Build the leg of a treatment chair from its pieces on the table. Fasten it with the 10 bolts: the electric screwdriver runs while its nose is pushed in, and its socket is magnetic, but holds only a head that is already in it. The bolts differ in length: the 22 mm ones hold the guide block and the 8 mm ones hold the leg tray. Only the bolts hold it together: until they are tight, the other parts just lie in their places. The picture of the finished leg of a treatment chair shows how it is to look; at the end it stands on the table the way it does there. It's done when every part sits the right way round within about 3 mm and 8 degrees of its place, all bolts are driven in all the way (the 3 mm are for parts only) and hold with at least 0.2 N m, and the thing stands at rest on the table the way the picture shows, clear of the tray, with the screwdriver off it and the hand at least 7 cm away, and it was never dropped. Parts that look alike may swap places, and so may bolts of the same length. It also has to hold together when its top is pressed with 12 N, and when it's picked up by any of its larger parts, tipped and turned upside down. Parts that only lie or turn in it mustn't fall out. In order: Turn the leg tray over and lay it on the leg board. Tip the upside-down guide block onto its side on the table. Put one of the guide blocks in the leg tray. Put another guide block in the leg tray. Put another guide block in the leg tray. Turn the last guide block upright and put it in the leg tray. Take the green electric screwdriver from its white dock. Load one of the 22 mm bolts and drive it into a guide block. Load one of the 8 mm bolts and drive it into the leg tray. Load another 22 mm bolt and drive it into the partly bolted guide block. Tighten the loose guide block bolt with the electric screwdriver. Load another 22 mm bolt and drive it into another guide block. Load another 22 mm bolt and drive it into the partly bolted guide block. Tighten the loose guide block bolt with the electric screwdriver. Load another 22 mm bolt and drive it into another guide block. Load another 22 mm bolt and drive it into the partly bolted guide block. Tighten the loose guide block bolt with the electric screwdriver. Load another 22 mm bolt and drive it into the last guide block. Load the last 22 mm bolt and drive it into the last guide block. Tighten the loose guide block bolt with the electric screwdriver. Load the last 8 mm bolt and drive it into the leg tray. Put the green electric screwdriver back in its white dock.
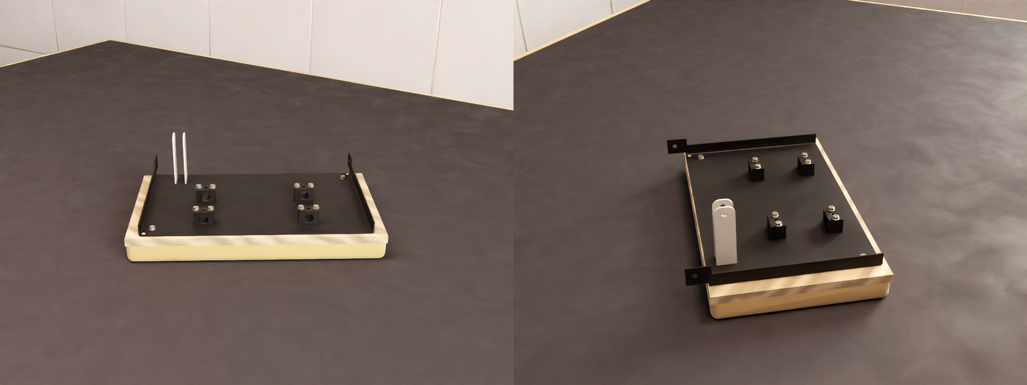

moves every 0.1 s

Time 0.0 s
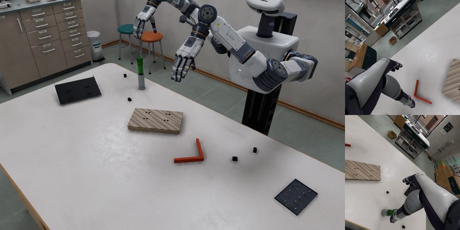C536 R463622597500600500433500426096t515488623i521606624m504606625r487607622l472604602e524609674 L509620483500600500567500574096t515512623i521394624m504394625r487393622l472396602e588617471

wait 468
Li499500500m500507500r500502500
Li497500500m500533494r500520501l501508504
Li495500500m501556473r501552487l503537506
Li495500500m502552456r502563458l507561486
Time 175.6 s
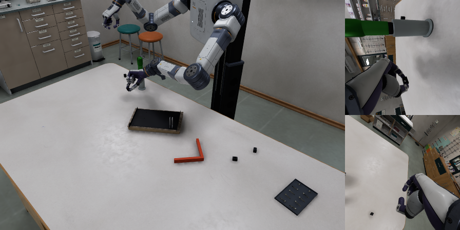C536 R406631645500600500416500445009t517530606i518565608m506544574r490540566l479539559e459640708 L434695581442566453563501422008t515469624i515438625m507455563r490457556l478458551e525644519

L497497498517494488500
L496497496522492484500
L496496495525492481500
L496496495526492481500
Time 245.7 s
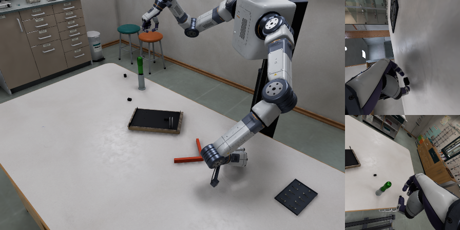C536 R464631629500600500407500464009t517530606i518565608m506544574r490540566l479539559e529640679 L567712456514564576401501517020t515477624i516429625m506456574r490460566l479461559e591626447

L500504504t501490498i501509498m500500497r500500497l500500498
L500502502t501489498i501511498
Lt499504501i499497501m500500502r500500501l500500501
Lt499505501i499495501m500500503
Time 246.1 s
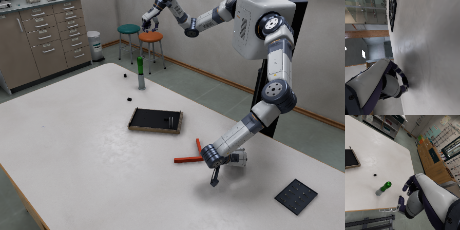C536 R464631629500600500407500464009t517530606i518565608m506544574r490540566l479539559e529640679 L567713457513564576401500517009t516470623i516436624m506457572r490460564l479461558e591626447

Lt499500500i499500500m500500502r500500501l500500501
Lt501491498i501509498m500500497r500499498l500500497
Lt501489498i501511498r500500497l501500497
Lt501491498m500500497r500500497
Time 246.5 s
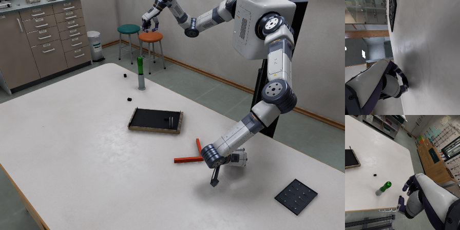C536 R464631629500600500407500464009t517530606i518565608m506544574r490540566l479539559e529640679 L567713457513564576401501517007t515469623i516437624m506457571r490459563l479461557e591626447

Li501507498m500500497r500500497l501499498
Lt501492498i501508498m500500497r500500497l500500498
Lm500500497r500500497l500500498
Lm500500497r500500497l500500498
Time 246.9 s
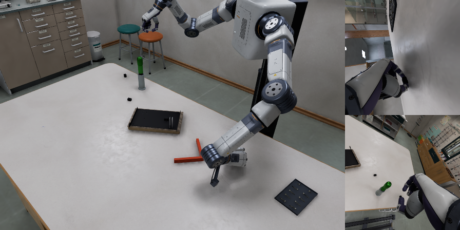C536 R464631629500600500407500464009t517530606i518565608m506544574r490540566l479539559e529640679 L567713457513564575401501517007t515469623i516437624m506457568r490460560l479460555e591626447

Li501508498m500500497l500499498
Lt500491498m500500497r500499498l500499498
L501500501r500499498l500499498
Li501509498m500499498
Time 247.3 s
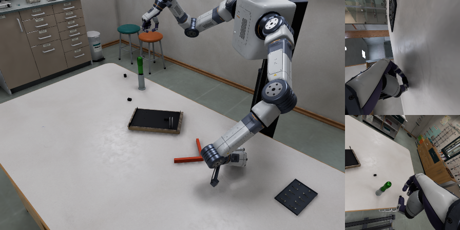C536 R464631629500600500407500464009t517530606i518565608m506544574r490540566l479539559e529640679 L567713457513564575401501517007t515468623i516437625m506457564r490459558l479459552e591626447

Lt501491498r499499499l500499499
hold
Lm500499499r499499499
Lr500498499
hold
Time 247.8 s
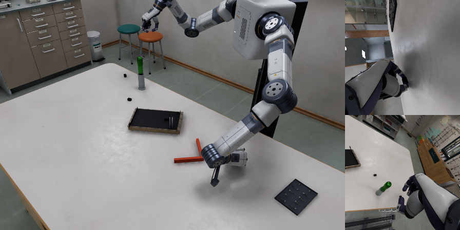C536 R464631629500600500407500464009t517530606i518565608m506544574r490540566l479539559e529640679 L567713457513564575401501517007t515468624i516437625m506455563r490458556l478458551e592626447

L500497500
L500492500
L500484499
L500477499
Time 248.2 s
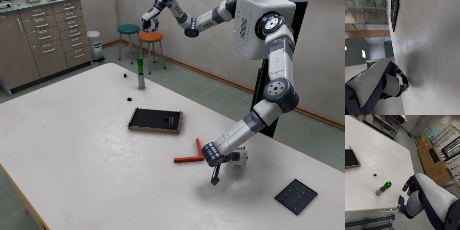C536 R464631629500600500407500464009t517530606i518565608m506544574r490540566l479539559e529640679 L567711457513564575401501517007t515468624i516437625m506455562r490457556l478458551e593624446

L499470500
L500467501
L500471501
L500479500501500500500
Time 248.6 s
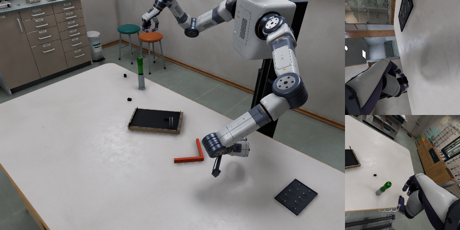C536 R464631629500600500407500464009t517530606i518565608m506544574r490540566l479539559e529640679 L567698457513565575401500517007t515468624i516437625m506455562r490457556l478458551e598617443

L500489500
hold
hold
hold
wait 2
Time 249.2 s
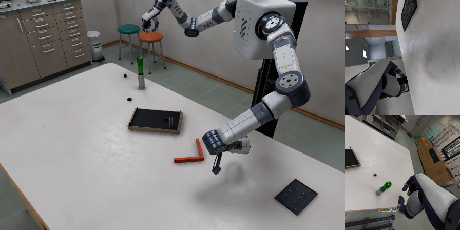C536 R464631629500600500407500464009t517530606i518565608m506544574r490540566l479539559e529640679 L567696457513564576401500517007t515468624i516437625m506455562r490457556l478458551e599616443

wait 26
L498499500500501501500
L492499501500505505500
L484498502501510511500
L475497502502517517500
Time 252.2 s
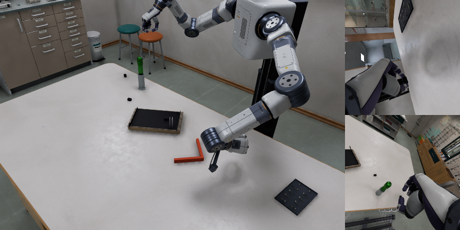C536 R464631629500600500407500464009t517530606i518565608m506544574r490540566l479539559e529640679 L564695457514564575403494523007t515468624i516437625m506455562r490457556l478458551e598616443

L470496502503521520500
L466496503503523522500
L465496503503523523500
L465496503503523523500
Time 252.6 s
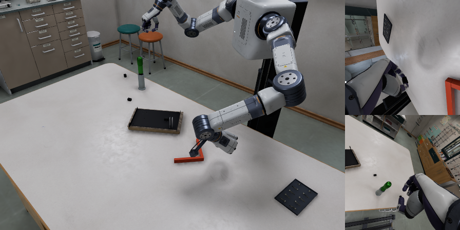C536 R464631629500600500407500464009t517530606i518565608m506544574r490540566l479539559e529640679 L553694458517565574416470546007t515468624i516437625m506455562r490457556l478458551e596615443

L466496503503523524500
L466496504503523524500
L466496506503522523500
L464496511503522523500e496496500
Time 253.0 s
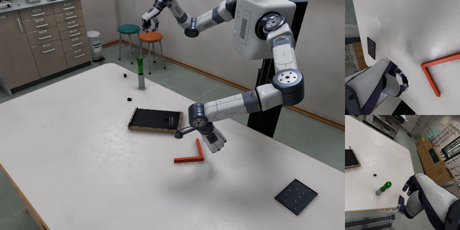C536 R464631629500600500407500464009t517530606i518565608m506544574r490540566l479539559e529640679 L538692460519568571453443567007t515468624i516437625m506455562r490457556l478458551e595614443

L463497517503522523500
L462496523503523524500
L462496525503523524500
L462496525503523524500
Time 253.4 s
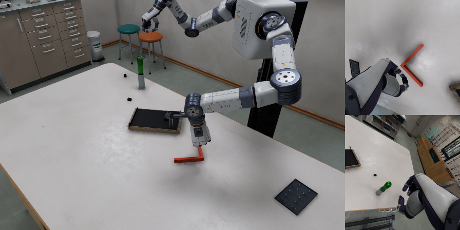C536 R464631629500600500407500464009t517530606i518565608m506544574r490540566l479539559e529640679 L526691466519570568489432573007t515468624i516437625m506455562r490457556l478458551e592614443

L462496525503523523500
L461496525503523523500
L461496525503522523500
L462496526503522523500
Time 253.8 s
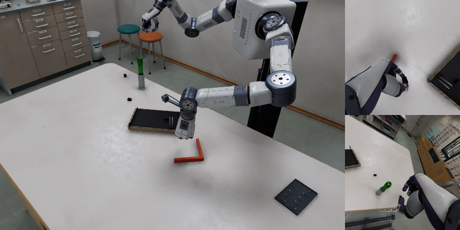C536 R464631629500600500407500464009t517530606i518565608m506544574r490540566l479539559e529640679 L508690477518574565538434565007t515468624i516437625m506455562r490457556l478458551e589617445

L463496529504522523500
L462496533504522523500e485509506
L462497537503521522500
L461497540503520522500t502491498
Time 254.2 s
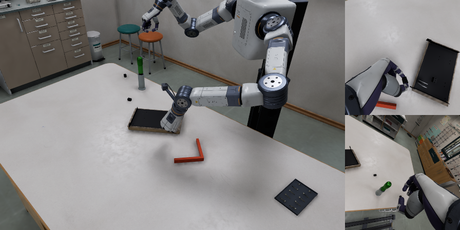C536 R464631629500600500407500464009t517530606i518565608m506544574r490540566l479539559e529640679 L494688489515576564573448545007t515468624i516437625m506455562r490457556l478458551e583621447

L462498542503520521500
L461498543503521521500
L461498543503521521500
L461497543504520522500t500491497
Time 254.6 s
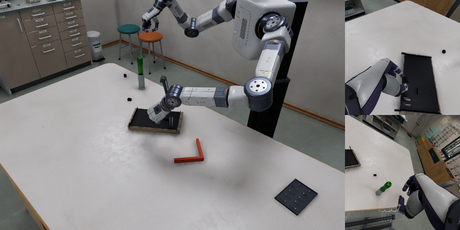C536 R464631629500600500407500464009t517530606i518565608m506544574r490540566l479539559e529640679 L478687506511577563594471519007t516468624i515437625m506455562r490457556l478458551e573628454

L462498542504520521500
L465500539503519520500i501510497
L469505533502516517500
L480515521501510511500t501492498
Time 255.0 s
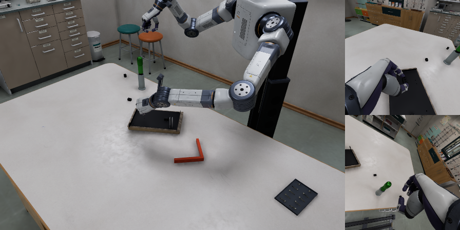C536 R464631629500600500407500464009t517530606i518565608m506544574r490540566l479539559e529640679 L466687520508576564600494495007t515468624i515437625m506455562r490457556l478458551e563637466

L490524511501505506500e491515520
L497529503
L500529500
L501526500500500500500
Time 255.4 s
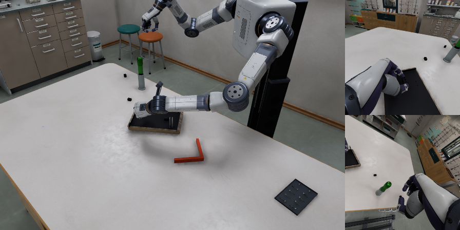C536 R464631629500600500407500464009t517530606i518565608m506544574r490540566l479539559e529640679 L462696524506576564599501488007t515468624i515437625m506455562r490457556l478458551e561643473

L500518500
L500510500
hold
hold
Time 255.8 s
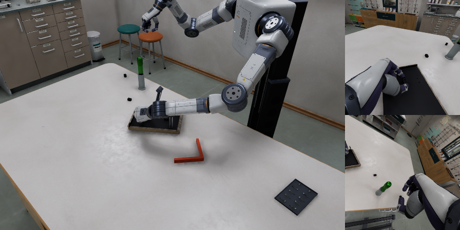C536 R464631629500600500407500464009t517530606i518565608m506544574r490540566l479539559e529640679 L462702524507576564599501488007t515468624i515437625m506455562r490457556l478458551e560645475

hold
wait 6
Lt500491497
hold
hold
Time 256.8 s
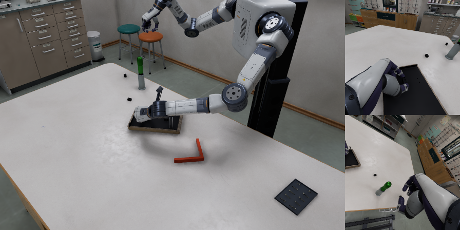C536 R464631629500600500407500464009t517530606i518565608m506544574r490540566l479539559e529640679 L462702524506576564599501488007t515468624i515437625m506455562r490457556l478458551e560645475

hold
Lt501491498
hold
hold
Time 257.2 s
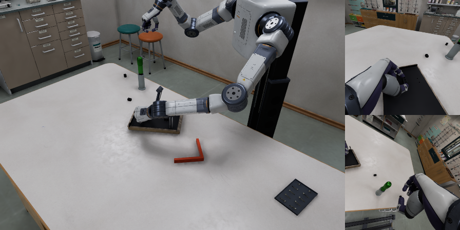C536 R464631629500600500407500464009t517530606i518565608m506544574r490540566l479539559e529640679 L462702524506576564599501488007t515468624i515437625m506455562r490457556l478458551e560645475

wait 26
L500502500
L500505500
L500507500
L500507500t502491497
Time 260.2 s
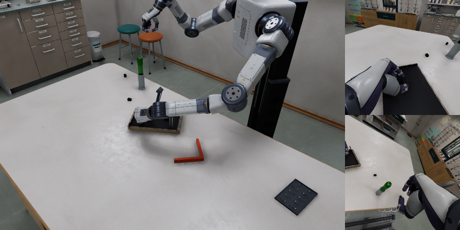C536 R464631629500600500407500464009t517530606i518565608m506544574r490540566l479539559e529640679 L462703524506576564599501488007t515468624i515437625m506455562r490457556l478458551e560646476

L500505500
L500504500
L500503500
L500503500t500491498
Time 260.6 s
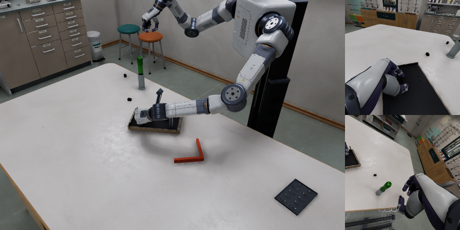C536 R464631629500600500407500464009t517530606i518565608m506544574r490540566l479539559e529640679 L462705524506576564599501488007t516468624i515437625m506455562r490457556l478458551e560647477

L500503500
hold
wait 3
L500500500
hold
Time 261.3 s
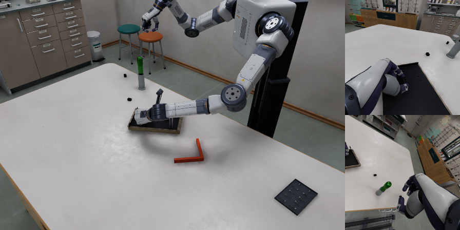C536 R464631629500600500407500464009t517530606i518565608m506544574r490540566l479539559e529640679 L462705524506576564599501488007t516468624i515437625m506455562r490457556l478458551e560647477

hold
hold
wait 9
Lt500491497
hold
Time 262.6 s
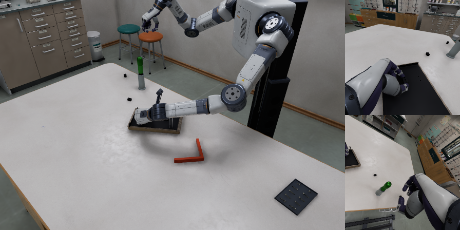C536 R464631629500600500407500464009t517530606i518565608m506544574r490540566l479539559e529640679 L462705524506576564599501488007t515468624i515437625m506455562r490457556l478458551e560647477

hold
hold
hold
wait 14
Lt500492498i502508498
